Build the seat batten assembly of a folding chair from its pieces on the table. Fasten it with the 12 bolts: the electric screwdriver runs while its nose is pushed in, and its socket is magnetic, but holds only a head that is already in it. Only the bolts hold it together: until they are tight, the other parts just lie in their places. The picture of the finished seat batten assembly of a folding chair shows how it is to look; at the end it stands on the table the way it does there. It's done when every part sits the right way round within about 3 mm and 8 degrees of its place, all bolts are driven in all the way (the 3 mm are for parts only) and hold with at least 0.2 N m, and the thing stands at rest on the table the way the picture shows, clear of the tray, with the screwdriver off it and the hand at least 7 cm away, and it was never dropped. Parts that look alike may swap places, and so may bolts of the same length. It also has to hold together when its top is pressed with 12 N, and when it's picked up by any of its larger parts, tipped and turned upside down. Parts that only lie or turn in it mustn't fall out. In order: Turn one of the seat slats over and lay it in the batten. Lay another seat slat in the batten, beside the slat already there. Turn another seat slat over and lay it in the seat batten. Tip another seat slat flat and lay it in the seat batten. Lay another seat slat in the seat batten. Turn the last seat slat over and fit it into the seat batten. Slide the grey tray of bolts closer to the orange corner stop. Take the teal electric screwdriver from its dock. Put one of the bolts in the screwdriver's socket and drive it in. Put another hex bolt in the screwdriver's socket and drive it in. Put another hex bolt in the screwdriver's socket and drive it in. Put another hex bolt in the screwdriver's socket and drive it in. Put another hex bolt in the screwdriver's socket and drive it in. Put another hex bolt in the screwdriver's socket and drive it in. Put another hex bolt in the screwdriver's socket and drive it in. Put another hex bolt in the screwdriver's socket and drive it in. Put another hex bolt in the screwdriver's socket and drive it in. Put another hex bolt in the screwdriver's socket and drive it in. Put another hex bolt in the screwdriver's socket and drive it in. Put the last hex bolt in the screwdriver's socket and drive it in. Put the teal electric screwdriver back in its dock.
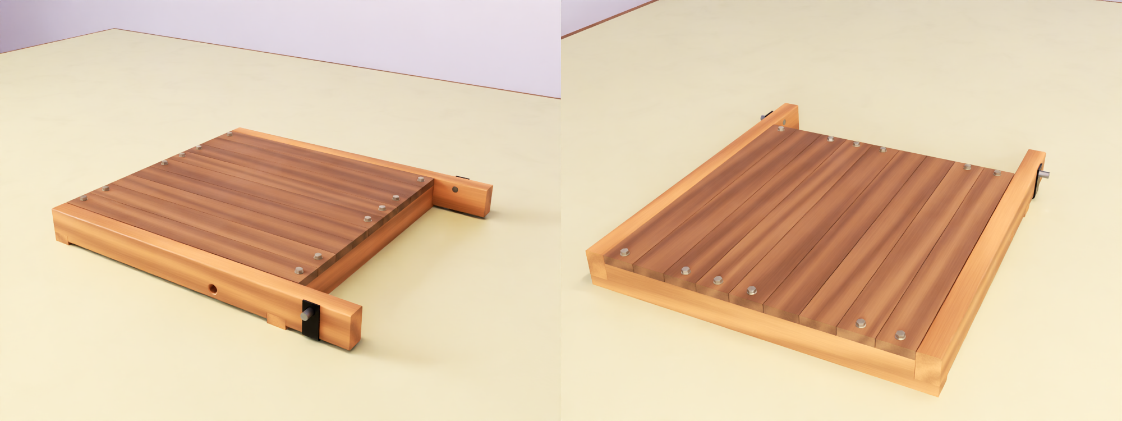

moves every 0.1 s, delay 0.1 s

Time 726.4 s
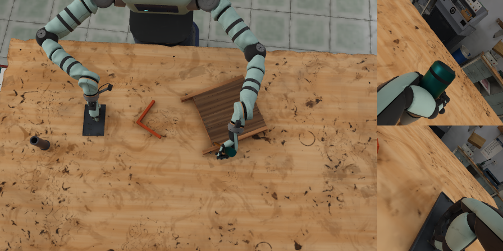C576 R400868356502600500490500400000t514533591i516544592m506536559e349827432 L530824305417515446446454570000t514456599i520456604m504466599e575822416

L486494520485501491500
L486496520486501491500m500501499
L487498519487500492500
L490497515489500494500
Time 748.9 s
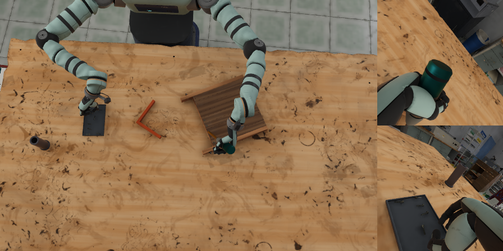C576 R394859357510598481411500454005t515526590i515552591m506536562e354817425 L525816310417529452448429548000t513460601i519456604m504464600e571806412

L468494529512488505500
L467494530512489506500
L467495530512489506500
L467494530512488505500
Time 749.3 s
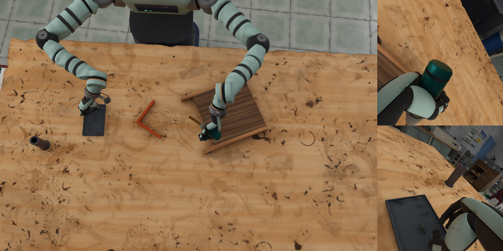C576 R394860357510598481411500454005t515526590i515552591m506536562e354817425 L511814322424530442448418525000t513460601i519456604m504464600e571802413

L467494530512488505500t499485493
L467493529512489506500
L468493529513489506500
L468493529513488505500
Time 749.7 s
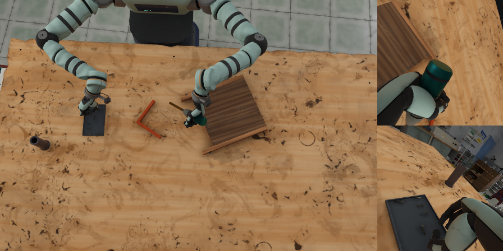C576 R394860357510598481411500454005t515526590i515552591m506536562e354817425 L497812335433534434454411501000t513460601i519456604m504464600e566798410

L468492529512488505500t499486493
L471493526510490505500
L476495521509492504500
L483496515507495502500
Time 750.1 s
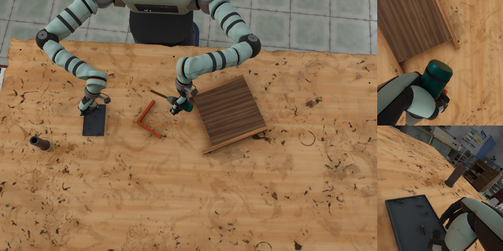C576 R393860357510598481411500454005t515526590i515552591m506536562e354817425 L484811346442540429462410479000t513460601i519456604m504464600e558794406

L490496510504497501500
L495497506
L499498503501500501500t498486494
L500498502
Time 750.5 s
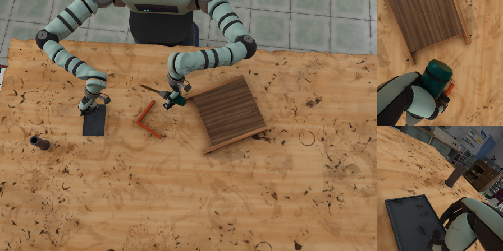C576 R393860357510598481411500454005t515526590i515552591m506536562e354817425 L480810349444543429465410473000t513460601i519456604m504464600e556794405

hold
hold
hold
R501499501499499500500t500499500i500501500
R502504498499495500500 Lt498487494
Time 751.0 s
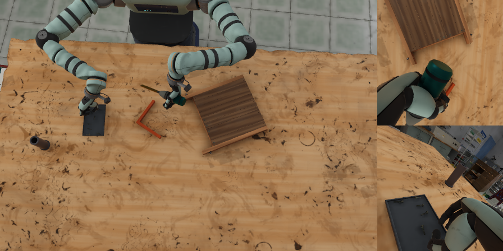C576 R394860356511597480412500452006t515526590i515553591m506536562e353818425 L480810349444543429465410473000t513460601i519456604m504464600e556794405

R504510495500491500500 Li496516492
R504513493500490500500
R502513493500491500500 Lt497487494i496515492
R501511497 Li496512494m500505497
